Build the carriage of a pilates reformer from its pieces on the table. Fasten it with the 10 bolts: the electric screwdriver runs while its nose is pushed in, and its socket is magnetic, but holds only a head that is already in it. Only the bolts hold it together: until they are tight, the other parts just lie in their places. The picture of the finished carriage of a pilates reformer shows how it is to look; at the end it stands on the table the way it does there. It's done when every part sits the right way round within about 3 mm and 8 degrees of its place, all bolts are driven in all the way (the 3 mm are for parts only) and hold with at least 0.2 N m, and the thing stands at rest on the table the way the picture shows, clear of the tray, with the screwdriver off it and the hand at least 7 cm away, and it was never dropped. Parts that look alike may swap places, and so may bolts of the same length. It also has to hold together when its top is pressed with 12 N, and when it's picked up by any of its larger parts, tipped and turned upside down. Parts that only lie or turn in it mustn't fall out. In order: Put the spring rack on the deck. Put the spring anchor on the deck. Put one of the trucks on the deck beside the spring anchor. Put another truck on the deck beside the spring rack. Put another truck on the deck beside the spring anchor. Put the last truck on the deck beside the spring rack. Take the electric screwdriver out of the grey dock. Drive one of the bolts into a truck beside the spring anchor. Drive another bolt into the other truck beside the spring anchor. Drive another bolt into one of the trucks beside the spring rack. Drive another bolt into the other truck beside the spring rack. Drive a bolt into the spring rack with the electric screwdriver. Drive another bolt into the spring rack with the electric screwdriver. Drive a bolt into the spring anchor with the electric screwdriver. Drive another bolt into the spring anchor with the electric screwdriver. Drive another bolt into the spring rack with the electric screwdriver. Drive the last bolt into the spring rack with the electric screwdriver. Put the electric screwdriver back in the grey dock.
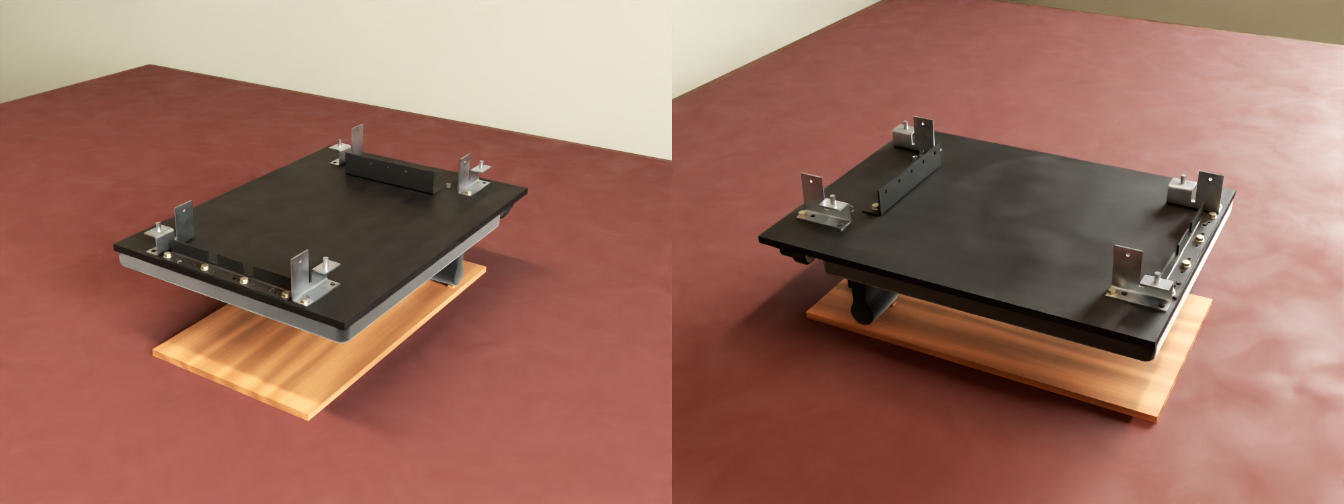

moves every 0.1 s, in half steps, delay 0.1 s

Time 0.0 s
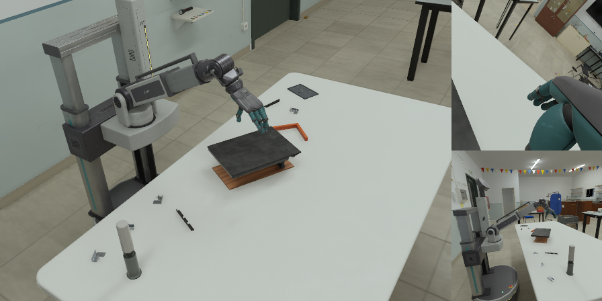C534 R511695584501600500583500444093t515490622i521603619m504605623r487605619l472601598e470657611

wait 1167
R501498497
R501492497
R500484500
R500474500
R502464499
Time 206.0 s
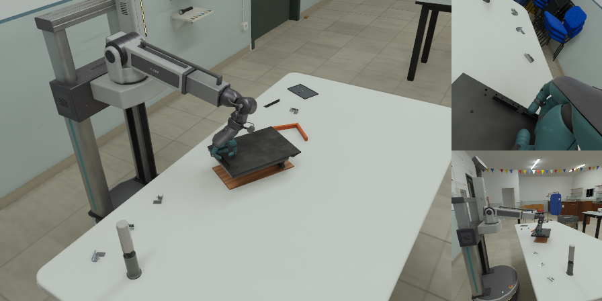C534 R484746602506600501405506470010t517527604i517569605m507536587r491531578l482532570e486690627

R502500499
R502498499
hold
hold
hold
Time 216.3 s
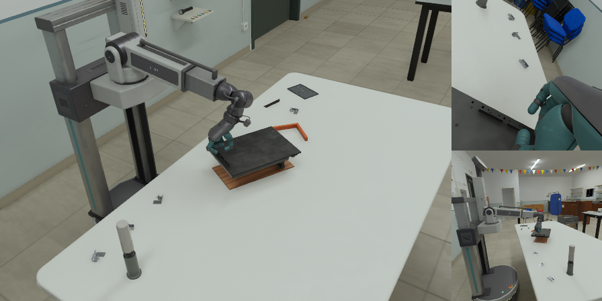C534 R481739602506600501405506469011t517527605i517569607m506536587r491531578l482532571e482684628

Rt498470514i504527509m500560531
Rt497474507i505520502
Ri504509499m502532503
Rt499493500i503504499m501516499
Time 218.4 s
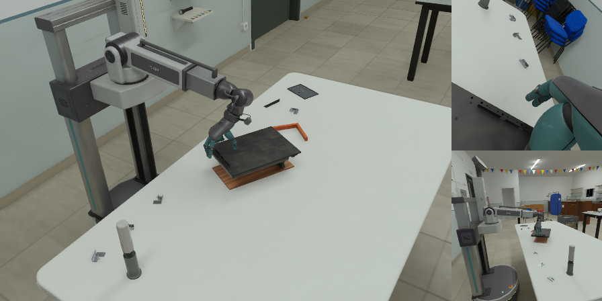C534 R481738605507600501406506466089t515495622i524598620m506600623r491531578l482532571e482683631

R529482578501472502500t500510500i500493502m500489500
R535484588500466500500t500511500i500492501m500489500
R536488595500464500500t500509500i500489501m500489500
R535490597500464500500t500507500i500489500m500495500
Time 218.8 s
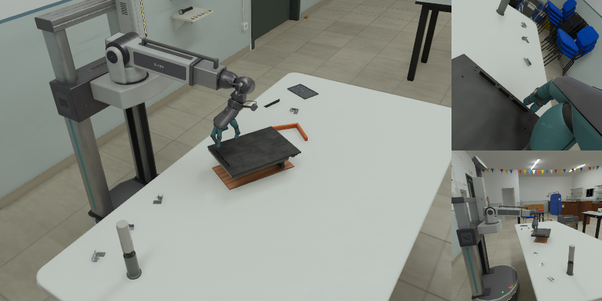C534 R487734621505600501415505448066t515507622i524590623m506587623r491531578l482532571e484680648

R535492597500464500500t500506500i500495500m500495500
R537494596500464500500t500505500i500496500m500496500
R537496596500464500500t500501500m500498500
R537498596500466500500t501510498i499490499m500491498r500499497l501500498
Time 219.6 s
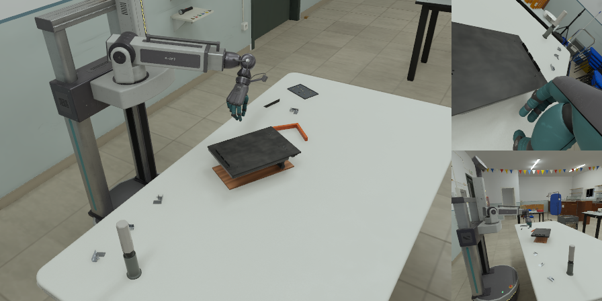C534 R502733663503600502453503412011t517537617i522563621m506564619r492531575l483531567e486679690

R536508595502464499500
R536508595503464501500m500506501
R536510595501464502500
R537512596500464500500l500500501
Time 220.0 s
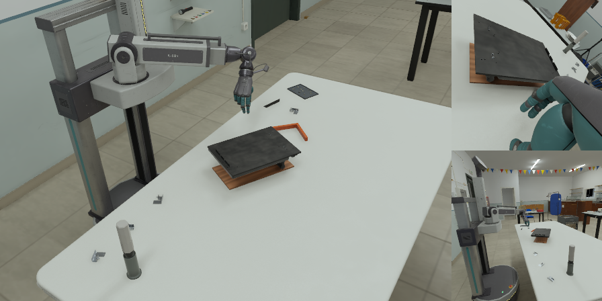C534 R510734684502600502478502402042t515519622i524577623m506577623r491531578l482532570e487680708

R537514596502464499500
R537514596502464499500
R537518596503464501500
R537520596503466501500
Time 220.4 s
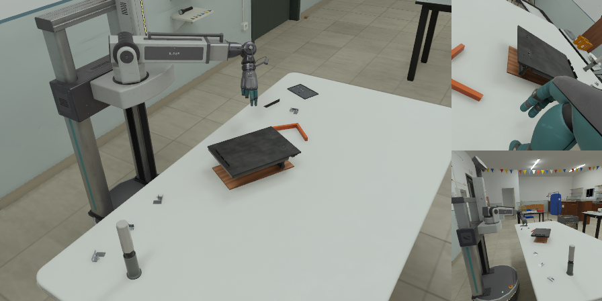C534 R517737705501600501505501400044t515518622i524577623m506577623r491531578l482532571e488682726

R537522596500466500500
R534522596500464500500
R536524595502464499500
R536526595502464499500
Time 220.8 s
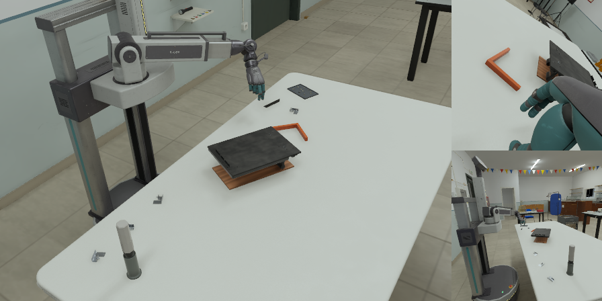C534 R525741726500600501530501405044t515518622i524577623m506577623r491531578l482532571e490686742

R538530594501466502500
R536532590501466502500
R532532579502470499500
R526528566502476499500
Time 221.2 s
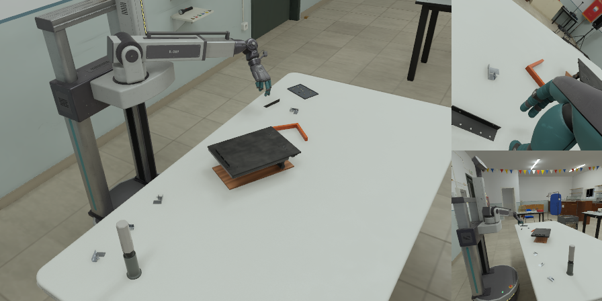C534 R532747747499600500553500415044t515518622i524577623m506577623r491531578l482532571e493692756

R521522548502482499500
R515516530502488499500
R510508513503492501500
R504502502
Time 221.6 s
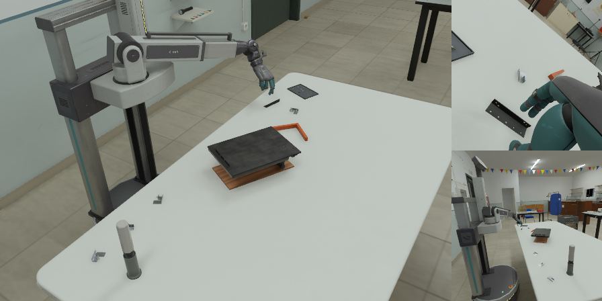C534 R536752758500600500564500424044t515518622i524577623m506577623r491531578l482532571e495696764

R501500497
hold
hold
hold
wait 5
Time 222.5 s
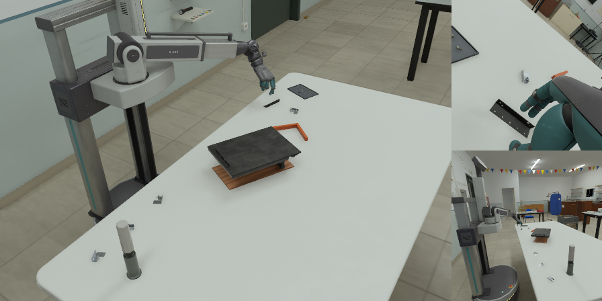C534 R537753759499600501566501425044t515518622i524577623m506577623r491531578l482532571e495696764

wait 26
R501504497
R502518496
R504532495499500498500
R503542494
R503544494
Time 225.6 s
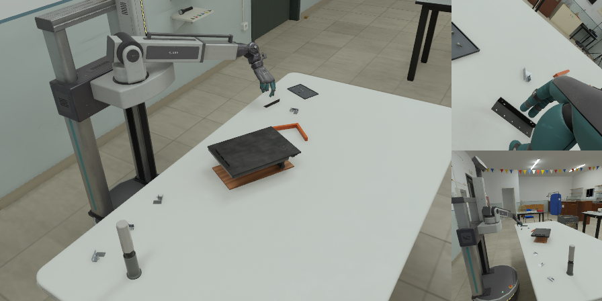C534 R537756758500600501566501425044t515518622i524577623m506577623r491531578l482532571e496700764

R503534494
R505518493
R506508490
R509502488
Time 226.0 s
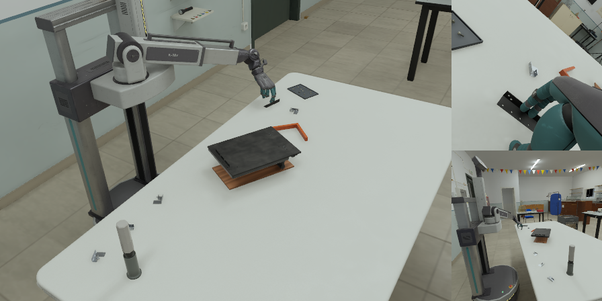C534 R538764757500600500566500425044t515518622i524577623m506577623r491531578l482532571e496706764

R511500487
R510500485
R510504485
R509506488
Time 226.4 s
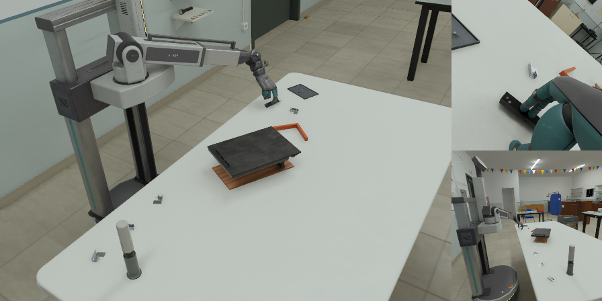C534 R540764755500600500566500425044t515518622i524577623m506577623r491531578l482532571e498706762

R510508490
R508504491
R505492493
R504476495
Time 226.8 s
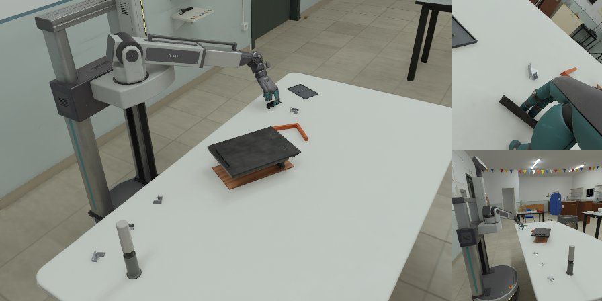C534 R542766753500600500566500425044t515518622i524577623m506577623r491531578l482532571e500708760

R502464496
R502460496
R501466495
R502476496
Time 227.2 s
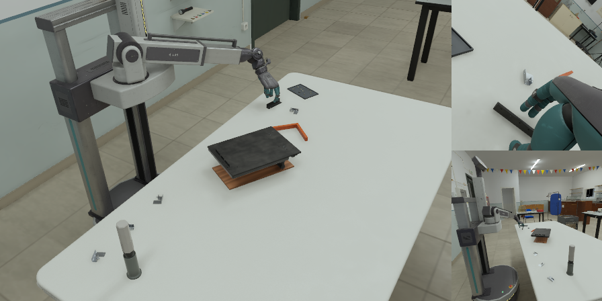C534 R542759753500600501566500425044t515518622i524577623m506577623r491531578l482532571e500702759

R501488497
hold
hold
hold
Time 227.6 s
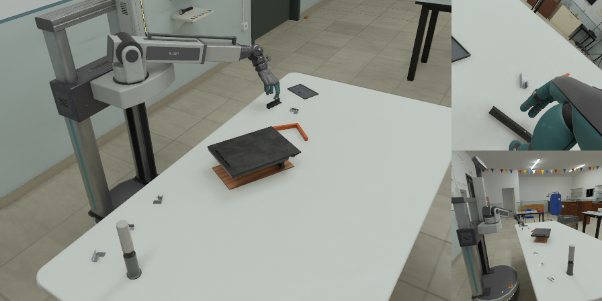C534 R542756752500600500566500425044t515518622i524577623m506577623r491531578l482532571e500699759

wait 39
Rt500498501i499503500m500498499
Rt500491501i497511499m499487495
Rt500481501i495520497m499475485
Rt500476500i495522496m500465472
Rt500480499i494517496m501472471
Rm501486483
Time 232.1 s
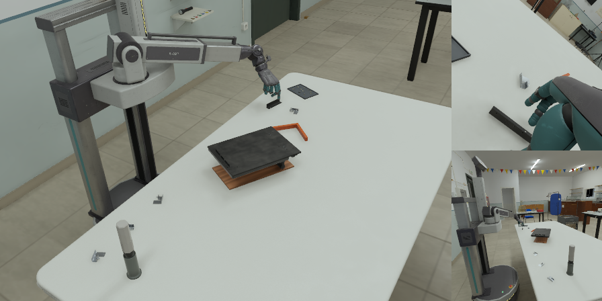C534 R542756752500600500566500425057t514502623i520595621m505553609r491531578l482532571e500700759

Rm501494492
Rm500498495
Rt501500500m500498495
hold
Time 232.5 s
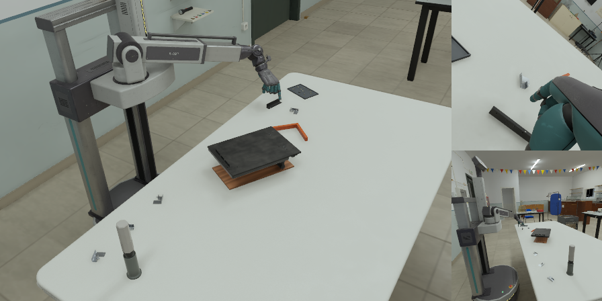C534 R542756752500600500566500425065t514490622i516604618m506537590r491531578l482532571e500700759

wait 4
Rt500501500i500499500
R501498495t500504500i500496501
R503498489t500508500i500493502
R505498485t500510500i500491503
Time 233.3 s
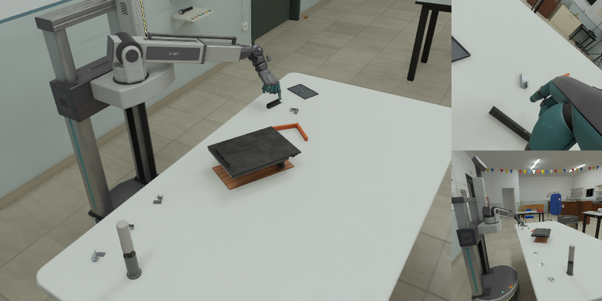C534 R542756752500600500566500425063t515491622i516602619m506536587r491531578l482532571e500699759

R505496485500498500500t500510499i500490502
Rt500510495i500489496
Rt500512488i500489489
R501500497t500510487i500489485
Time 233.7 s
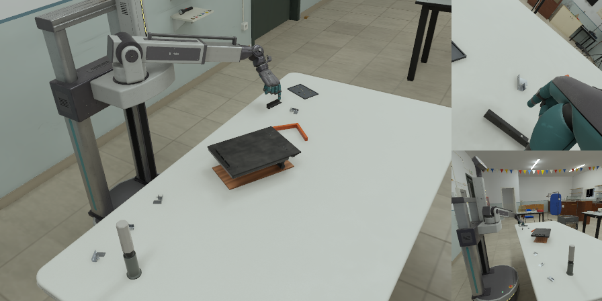C534 R543755750500600500566500425044t515504621i516590621m506536587r491531578l482532571e500699757

Rt501509489i501490488
Rt501509493i501490493
Rt501510495i501490497
Rt501510497i501491499
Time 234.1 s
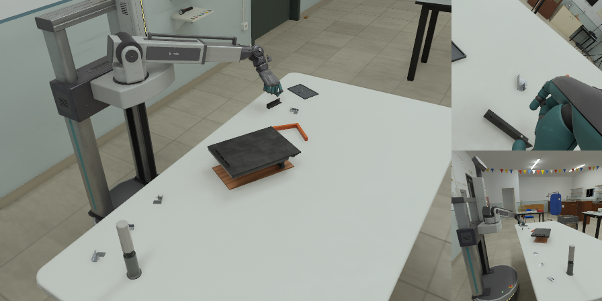C534 R543756750500600500566500425025t516516607i516577606m506536587r491531578l482532571e500699757

Rt501511498i501491499
Rt501511499i501495500
Ri501495500
Rt500505500i501495500
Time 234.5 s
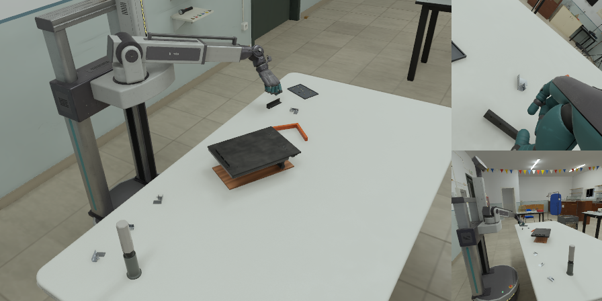C534 R543756750500600500566500425007t517529604i518567605m506536587r491531578l482532571e500699757

Rt499496499i500496498r500500499l501500500
Rt501503497i502489495m500499497r500499497l501500497
Rt502512493i504483489m500498496r500499496l502499496
Rt502519490i504481487m500498496r500499496
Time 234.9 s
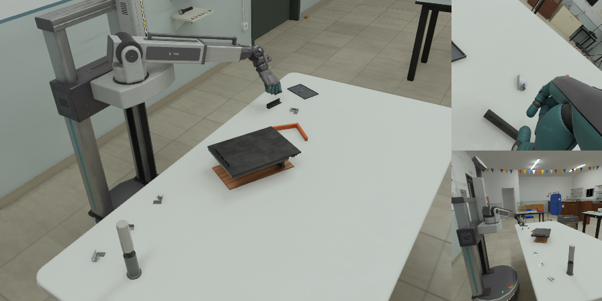C534 R543756750500600500566500425002t517531603i519561604m506536586r491531578l482532570e500699757

Rt499499502i498507504m500501502r500501502l500501502
Rt499494504i498511507l499501503
hold
Rl500501502
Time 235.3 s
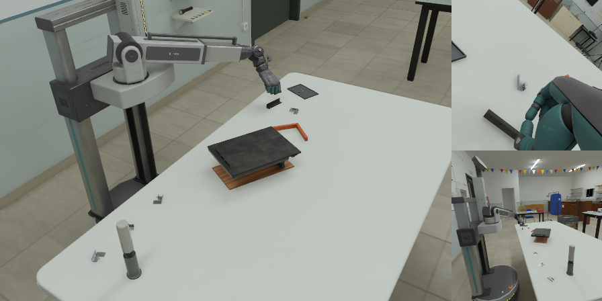C534 R543756750500600500566500425000t518538602i519557602m506536585r491531577l482532569e500699757

hold
Rl500500501
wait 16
R501500497
R501510497
R501522497
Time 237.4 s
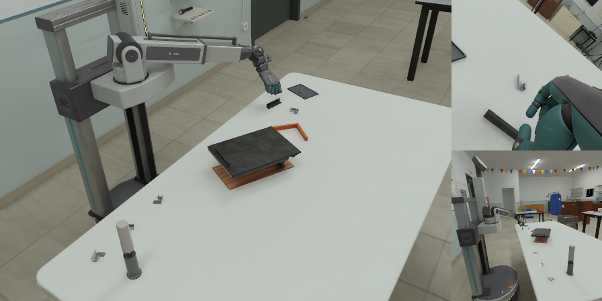C534 R543756750500600500566500425000t518534604i519561604m506536586r491531578l482532571e500699757

R501536497
R501546497
R501542497
R501534497
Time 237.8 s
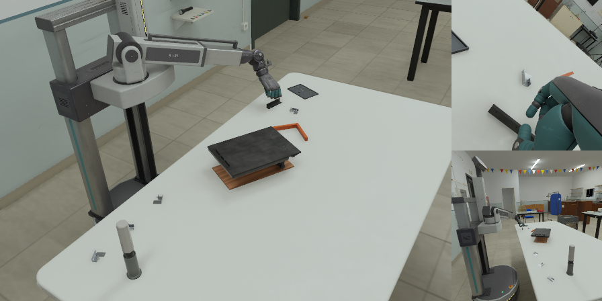C534 R543763750500600500566500425000t518534604i519561604m506536586r491531578l482532571e501705757

R501524497
R499518498
hold
hold
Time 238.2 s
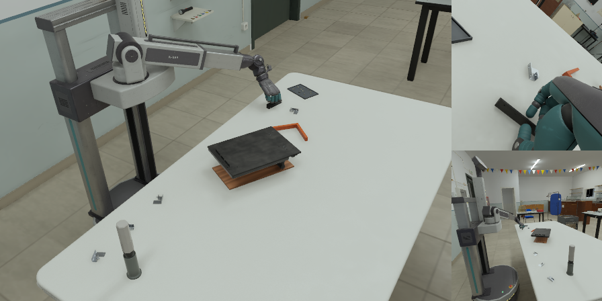C534 R543769750500600500566500425000t518534604i519561604m506536586r491531578l482532571e501710757

hold
R501500497
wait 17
Rt500501500i500498499
Rt500505501i501495499
Rt500505500
Ri501496499
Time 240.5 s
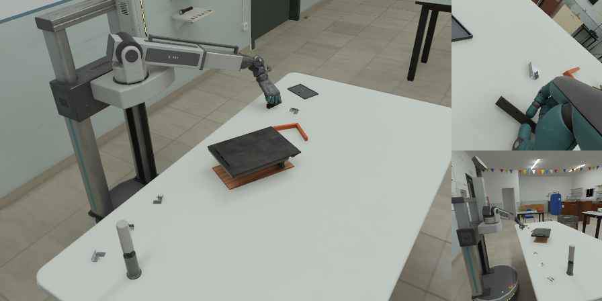C534 R543769750500600500566500425000t518535604i519559604m506536586r491531578l482532571e501711757

Rt500502500i500496499
Ri500496499
Rt500502500
Rt500499499i500499499r500500499l500500499
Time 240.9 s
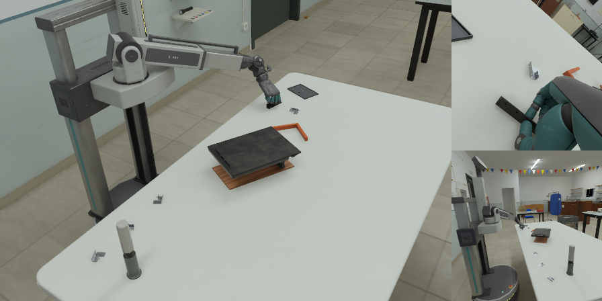C534 R543769750500600500566500425000t518539604i520554603m506536586r491531578l482532571e501711757

Rt500501498i500499499m500498496r500499496l501499497
Rl502499496
Rt500503498i500497498m500498496r500499496
Rt500503499m500498496r500499496l501499496
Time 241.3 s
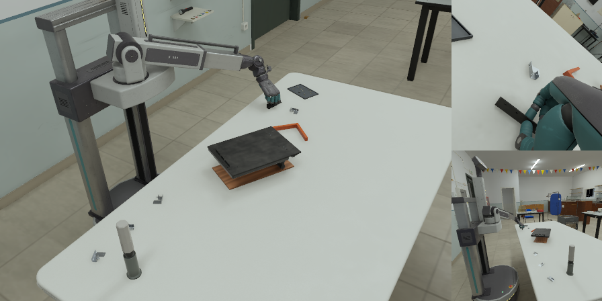C534 R543769750500600500566500425000t518539603i520553602m506535584r491531576l482531568e501711757

Rm500498496r500499496
Rm500499496r500499496l501500497
Rm500499497r500499496l501500498
Rm500500497r500499496l501500498
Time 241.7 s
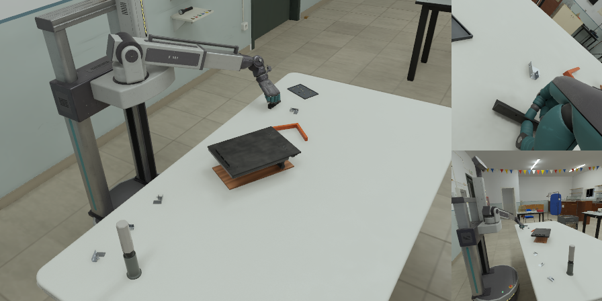C534 R543769750500600500566500425000t517540603i520552602m506533579r492530572l483530564e501711757

Rm500500497
R501498497r500500497
R501490497l500501500
R501480497
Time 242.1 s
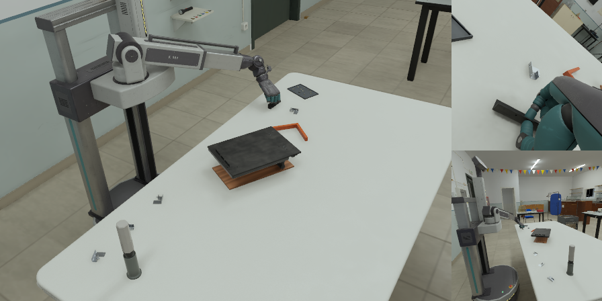C534 R543769750500600500566500425000t517540603i520553602m506533576r492529569l483530561e501711757

R500474500
R500472500
R502480499
R501492497
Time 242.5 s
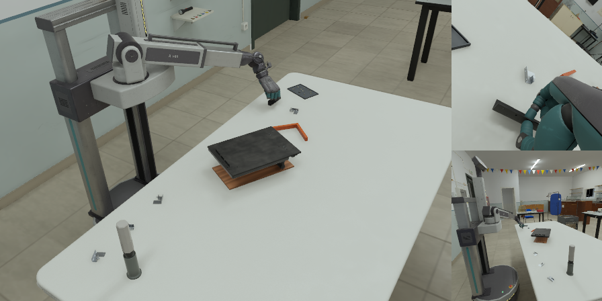C534 R543764750500600500566500425000t517540603i520553602m506533576r492529568l483531561e501707757

hold
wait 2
Rt501503499
hold
hold
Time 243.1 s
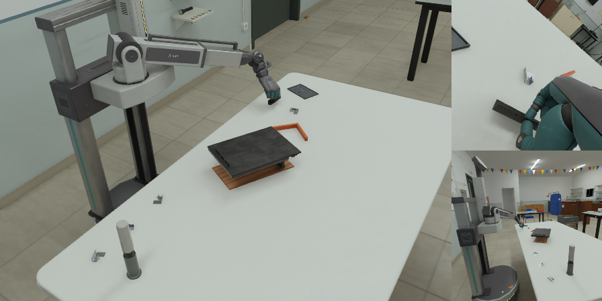C534 R543763750500600500566500425000t517540603i520553602m506533576r492529568l483531561e501706757

Rt501502499
hold
hold
hold
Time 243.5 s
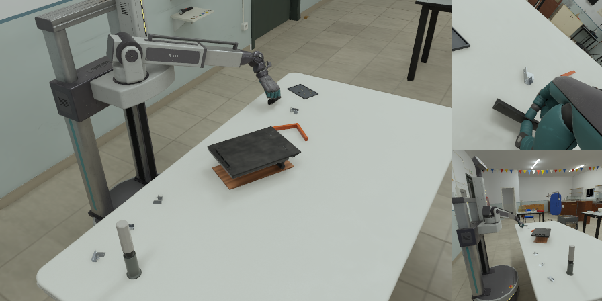C534 R543763750500600500566500425000t518540603i520553602m506533576r492529568l483531561e501706757

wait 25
R500494488500498500500
R499484478500496500500
R498472460501490502500
R497462439501484502500
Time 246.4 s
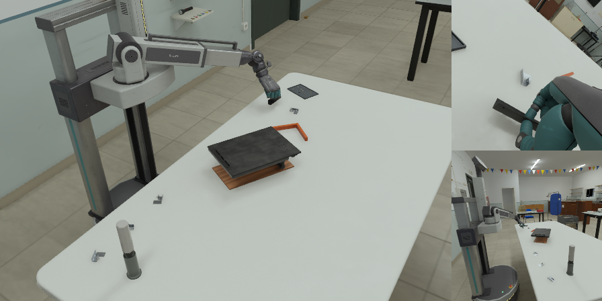C534 R543761747500600500568500427000t518540603i520553602m506533576r492529568l483531561e500705755

R495456420500480500500
R493454407502478499500
R490454399502476499500
R491454397500474500500
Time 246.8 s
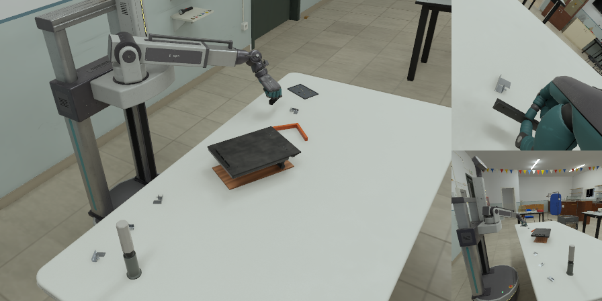C534 R542752730500600501578501438000t518540603i520553602m506533576r492529568l483531561e496697739

R491458397500472500500
R491464397500472500500
R492466394500474500500
R494468393498474501500i500498499
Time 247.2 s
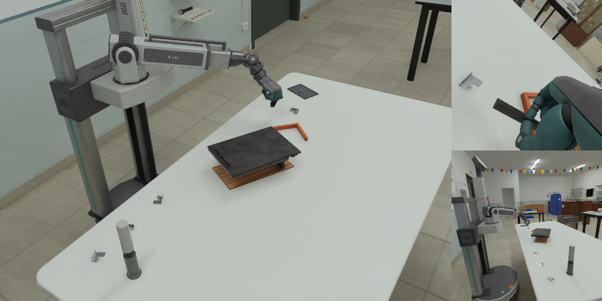C534 R540744708499600501589501455000t518540603i520553602m506533576r492529568l483531561e490689716

R491472392498472501500
R491476392500472500500
R493478391500472500500
R493482391501472502500
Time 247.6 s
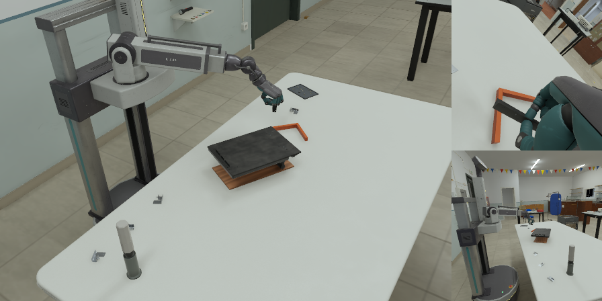C534 R538738686499600501597501474000t518540603i520553602m506533576r492529568l483531561e486684693

R492486389501472502500
R490488390498472501500t500503499
R490492390498472501500
R492496389500472500500
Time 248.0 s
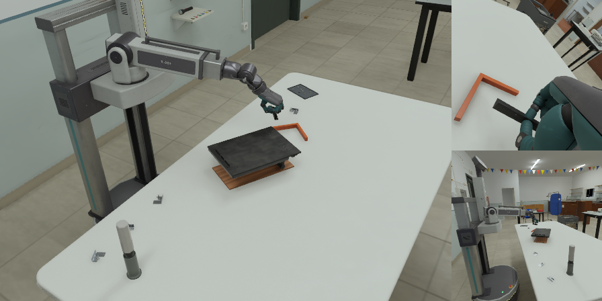C534 R536735663498600501600502495000t518540604i520553602m506533576r492529568l483531561e485681670

R491500388501472502500
R491504388499470503500
R491510397498472501500
R493514412500478500500
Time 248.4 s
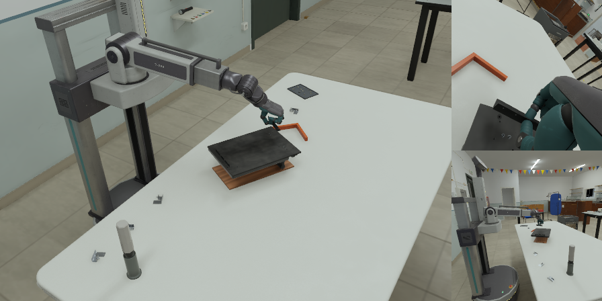C534 R534735639498600500599502516000t518540604i520553602m506533576r492529568l483531561e486681645

R493514432501484502500
R495510452499488503500
R498506473498492501500
hold
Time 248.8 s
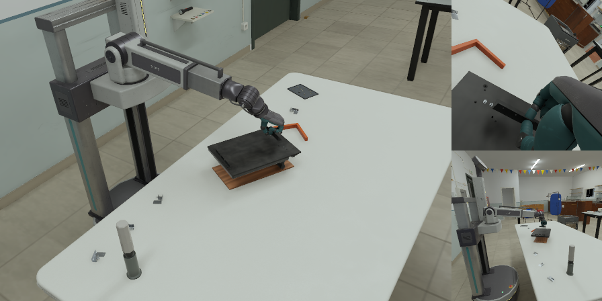C534 R533737626497600500596503527000t518540604i520553602m506533576r492529568l483531561e488683629

R499500498500500500500
hold
hold
R501500497
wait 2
